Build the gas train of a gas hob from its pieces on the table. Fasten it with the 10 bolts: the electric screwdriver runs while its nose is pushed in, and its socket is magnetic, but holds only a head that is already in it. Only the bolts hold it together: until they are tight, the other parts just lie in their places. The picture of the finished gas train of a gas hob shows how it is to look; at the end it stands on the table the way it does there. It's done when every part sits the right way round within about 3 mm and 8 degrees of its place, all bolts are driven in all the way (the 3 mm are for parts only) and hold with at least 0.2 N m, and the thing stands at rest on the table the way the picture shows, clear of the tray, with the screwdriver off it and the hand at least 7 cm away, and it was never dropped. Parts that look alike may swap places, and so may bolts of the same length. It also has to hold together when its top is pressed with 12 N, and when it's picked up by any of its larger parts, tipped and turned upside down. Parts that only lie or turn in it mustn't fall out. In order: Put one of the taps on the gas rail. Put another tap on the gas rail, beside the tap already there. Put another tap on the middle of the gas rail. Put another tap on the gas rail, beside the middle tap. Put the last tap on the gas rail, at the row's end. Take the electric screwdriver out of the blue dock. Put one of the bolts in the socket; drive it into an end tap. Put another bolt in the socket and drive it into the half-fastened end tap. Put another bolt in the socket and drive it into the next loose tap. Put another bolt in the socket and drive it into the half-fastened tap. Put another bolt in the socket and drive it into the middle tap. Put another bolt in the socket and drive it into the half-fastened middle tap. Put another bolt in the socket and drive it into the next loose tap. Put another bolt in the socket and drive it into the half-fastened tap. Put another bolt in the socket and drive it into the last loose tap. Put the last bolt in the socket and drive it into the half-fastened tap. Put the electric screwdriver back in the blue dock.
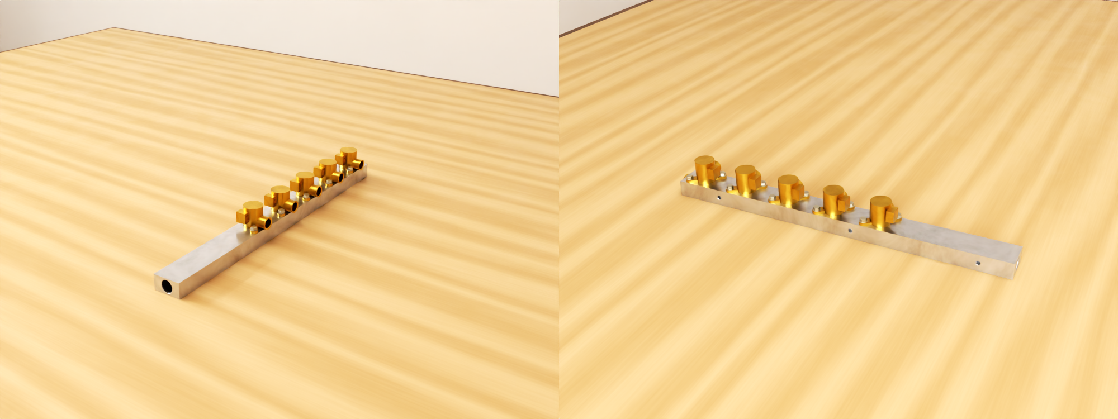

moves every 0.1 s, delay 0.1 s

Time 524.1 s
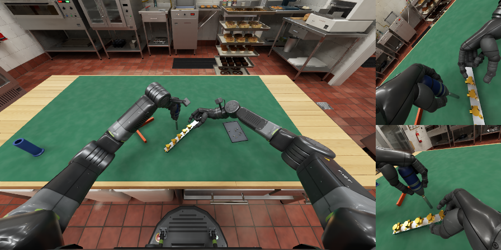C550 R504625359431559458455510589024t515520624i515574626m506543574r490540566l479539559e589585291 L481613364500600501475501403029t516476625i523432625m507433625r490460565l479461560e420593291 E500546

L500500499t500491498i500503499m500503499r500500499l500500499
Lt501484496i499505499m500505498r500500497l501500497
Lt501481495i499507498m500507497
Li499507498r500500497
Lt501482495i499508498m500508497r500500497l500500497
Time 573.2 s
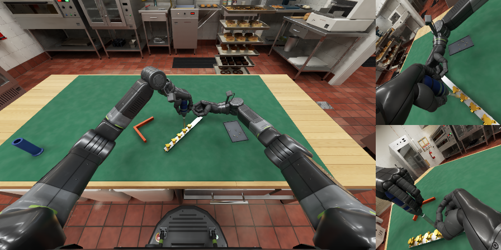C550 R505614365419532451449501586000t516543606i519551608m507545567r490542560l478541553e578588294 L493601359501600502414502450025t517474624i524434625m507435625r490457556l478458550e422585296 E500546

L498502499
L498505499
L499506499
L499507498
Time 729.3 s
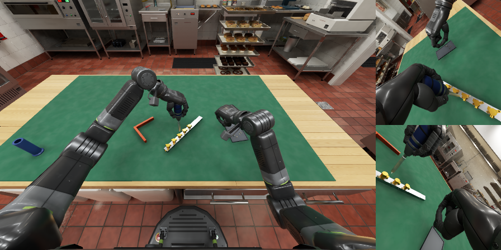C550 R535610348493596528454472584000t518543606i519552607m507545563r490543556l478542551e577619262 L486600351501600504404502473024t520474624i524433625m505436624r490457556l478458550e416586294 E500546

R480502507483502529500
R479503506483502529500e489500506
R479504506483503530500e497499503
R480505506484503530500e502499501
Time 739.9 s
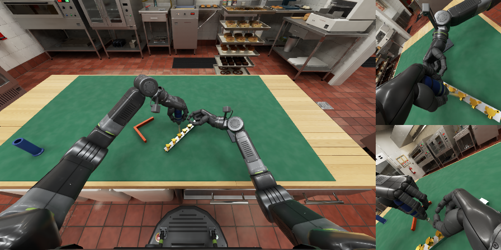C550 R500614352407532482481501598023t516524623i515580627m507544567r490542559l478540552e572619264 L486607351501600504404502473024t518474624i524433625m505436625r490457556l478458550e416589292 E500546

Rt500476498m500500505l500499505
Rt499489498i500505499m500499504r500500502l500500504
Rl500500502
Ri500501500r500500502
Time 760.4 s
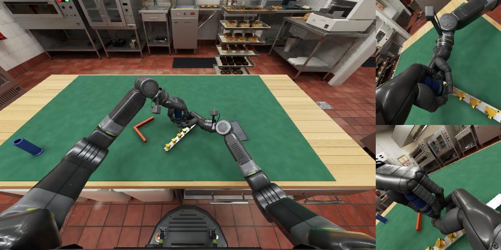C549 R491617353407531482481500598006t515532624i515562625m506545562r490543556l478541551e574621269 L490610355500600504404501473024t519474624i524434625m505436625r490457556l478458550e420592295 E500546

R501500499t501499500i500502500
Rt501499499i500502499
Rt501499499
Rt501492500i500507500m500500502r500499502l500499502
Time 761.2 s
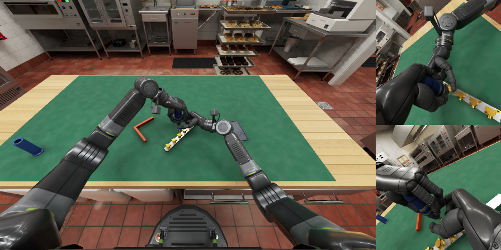C550 R487615350407531482481501598023t516520624i515572625m506544568r490541560l478540555e569619265 L486608351500600504404502473024t519474624i524434625m505436625r490457556l478458550e416590292 E500546

Rm500499505 Lt502466487
R500501499500500499500t500501500m500500502l501499503
R501503499500500496500m500500502r500500502
R503506501500501492500
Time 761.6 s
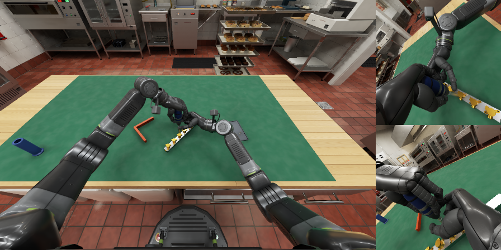C550 R487616350407532482481501598023t515520624i515573625m506544573r490539564l479539558e570619265 L486608351501600504404502473024t519474624i524434625m505436625r490457556l478458550e416590292 E500546

R507508503500502487500r500501501l500500501
R512510506500502483500r500501501
R518509509500502482500
R522510511500502482500
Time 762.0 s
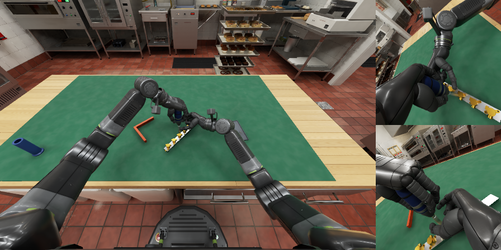C550 R491621352414549484484504599023t515520624i515573625m506544574r490540566l479539559e574616269 L486608351501600504404502473024t519474624i524434625m505436625r490457556l478458550e416590292 E500546

R522510511500502482500
R519511509499502485500
R514512507499501489500
R509513503500501494500
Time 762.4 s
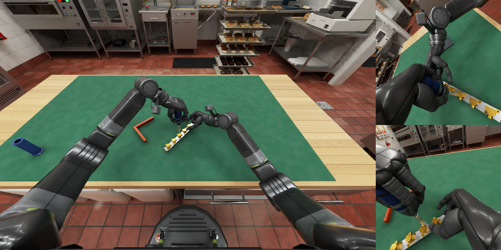C550 R499625356426565486488508599023t515520624i515573625m506544574r490540566l479539559e576613272 L486608351500600504404502473024t519474624i524434625m505436624r490457556l478458550e416590292 E500546

R504513501501500497500
R502512499500500499500
R500508499 Lt502466487
R501506498
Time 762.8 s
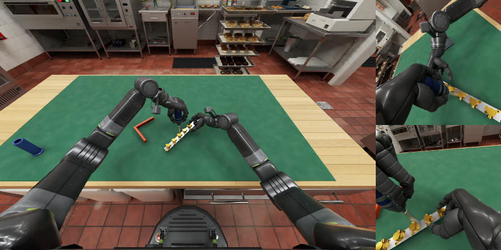C550 R502631357429569486489508599023t515520624i516573625m506544574r490540566l479539559e577613272 L486608351500600504404502473024t519474624i524434625m505436624r490457556l478458550e416590292 E500546

R501505498
R502505498
Ri498501500
R501505498 Lt503466486m500514493
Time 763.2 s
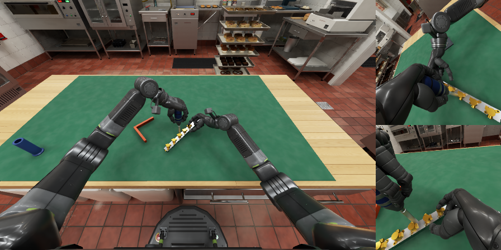C550 R502631358429569487489507599023t515520624i517573625m506544574r490540566l479539559e577613272 L486608351501600504404502473024t519474624i524434625m505436624r490457556l478458550e416590292 E500546

hold
Ri497501501
Lm500514494
Ri497502501
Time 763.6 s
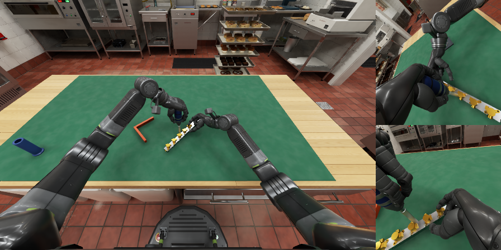C549 R506633361429569486488507599023t515520624i516572625m506544574r490540566l479539559e581615276 L490610355501600504404502473024t520474624i524434625m505437624r490457556l478458550e420592295 E500546

Ri497502500
hold
Ri497503500
hold
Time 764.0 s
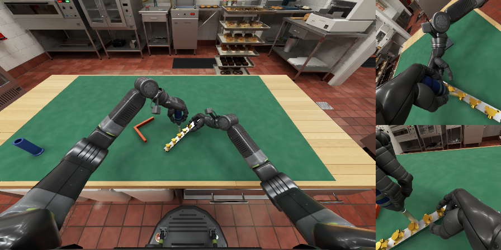C549 R506633361429569487488507599023t515520624i516572626m506544574r490540566l479539559e581615276 L490610355501600504404502473024t520474624i524433625m505437624r490457556l478458550e420592295 E500546

Ri496503500
hold
hold
Ri497503500
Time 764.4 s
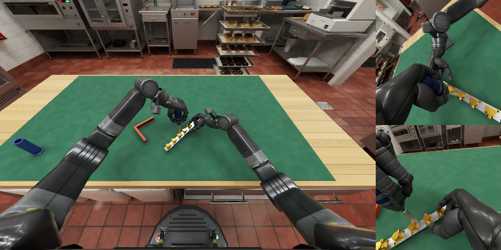C549 R505633361429569487488507599023t515520624i515572626m506544574r490540566l479539559e581615276 L490610355501600504404502473024t520474624i524433625m505437624r490457556l478458550e420592295 E500546

hold
hold
Ri497504499
hold
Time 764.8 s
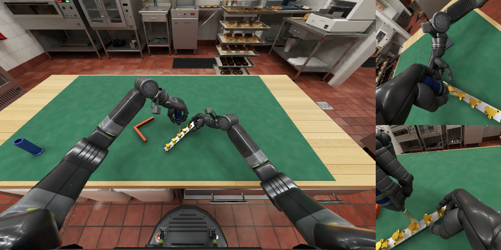C549 R505633361429569486488507599023t515520624i515573625m506544574r490540566l479539559e581615276 L490610355501600504404502473024t520474624i524433625m505437624r490457556l478458550e420592295 E500546

Ri497504500
Lt501466487
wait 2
Lt501470490i498514496m500512495
Lt500487497i499506499m500505498
Lt500501500i500499500m500499500
Ri497504501 Li500499500
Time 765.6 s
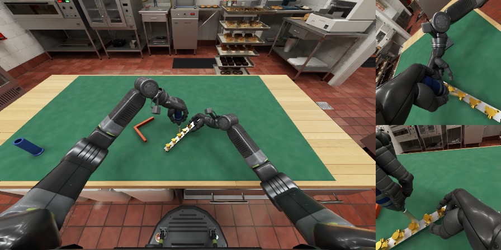C549 R505633361429569486488507599023t515520624i515573625m506544574r490540566l479539559e581615276 L490610355501600504404502473026t520475625i524433625m505436624r490457556l478458550e420592295 E500546

Lt500501500i500498500m500498500
Lt500501500i500498500m500498500
Lt501502500i500497500m500497500
Lt501503499i500498500m500497500
Lt501502500i500500499m500499500
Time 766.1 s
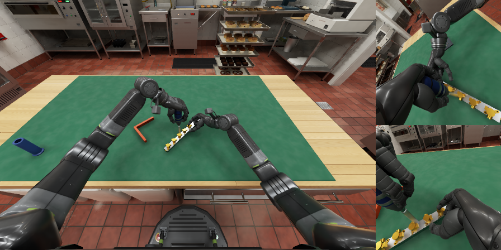C550 R502631358429569487488507599023t515520624i515573626m506544574r490540566l479539559e577613272 L486608351501600504404502473032t520478625i524429625m505432625r490457556l478458550e416590292 E500546

L500499500t497500500i500501500m501499500r500502503l501502504
L500498500t496498500m501499500r500501503l500501503
L501497500t496498500r500502506l501502506
L501498499498500500500t497498500m501499501r500501503l500501503
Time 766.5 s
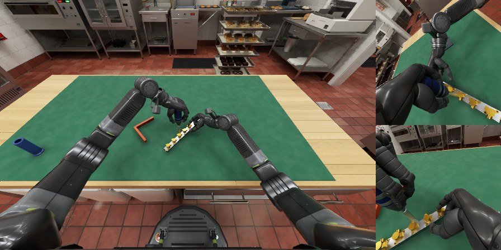C550 R502631358429569487488507599023t515520624i515573626m506544574r490540566l479539559e577613272 L486608351501600504404502473033t517478624i524430625m506431625r490458559l478460553e416590292 E500546

L502498499497500500500
L502499500497500499500r500500502l500500502
L501500500
L500501500r500500502
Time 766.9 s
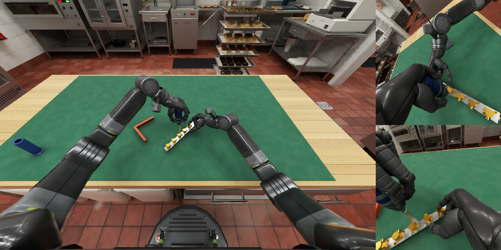C549 R505633361429569486488507599023t515520624i515573626m506544574r490540566l479539559e581615276 L491610354501600501404501473033t515477625i524430625m506430626r490459562l478461556e421591296 E500546

Lr500500502l501500502
Ri498505500 Lt500498500i499502500m500502500r500501503
Lt500499500i499505500m500506500
Li500505500
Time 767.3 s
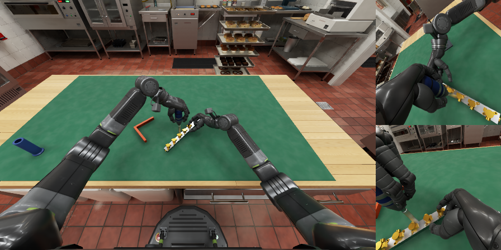C549 R506633361429569486488507599023t515520624i515573626m506544574r490540566l479539559e581615276 L491610355501600500404502473031t515477625i524431625m506431626r490460565l479461559e421591296 E500546

Li500505500m500501500
Ri497505500 Lt500493499i500501500m500502499
Lt501485497i499503499m500505498r500500497l500500498
Lt501479495i499506498m499508497
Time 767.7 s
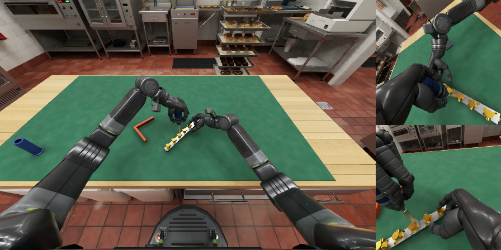C550 R502631358429569487488507599023t515520624i515573625m506544574r490540566l479539559e577613272 L487608351502600500404502473029t515477625i524434626m507433626r490460566l479461559e417589293 E500546

Lt501481495i499508497r500500497l501500497
Lt501481495i499509497m499510496r500500497
Ll501500498
Lm500509497r500500497l500500498
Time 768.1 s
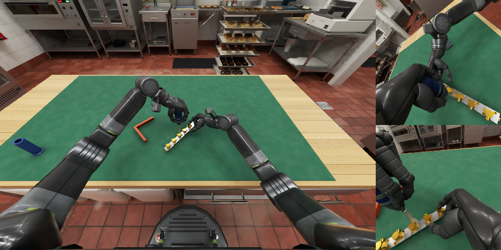C549 R506633361429569486488507599023t515520624i515573625m506544574r490540566l479539559e581615276 L491610354501600500404501473027t515475624i524434625m506434625r490460563l479461556e421591296 E500546

Lr500500497l500500498
Ll500500498
Lr500499497l500499498
Ll500499498
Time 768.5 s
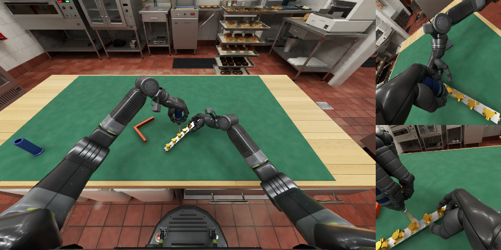C549 R506633361429569486488507599023t515520624i515573625m506544574r490540566l479539559e581615276 L491610355501600500404501473026t515476624i524435625m506434625r490460559l479461554e421591296 E500546

hold
Ri496505500 Lr500499498l500499499
Ll500499499
Lr500499499
Lr500498499l500499499
hold
Ri497504501
hold
Lt502472491i498513496m500513495l500500501
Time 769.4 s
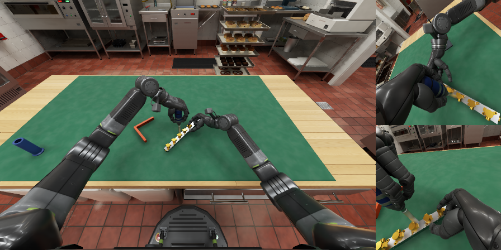C549 R506633361429569487488507599023t515520624i515573626m506544574r490540566l479539559e581615276 L491610355501600500404501473026t515475624i524435625m506434625r490457556l478458551e421591296 E500546

Lt503466487i497516495m500516493
Ri497505500 Lt503465487
Lm499517493
Ll500500499
L501498500i498517494
L501497500
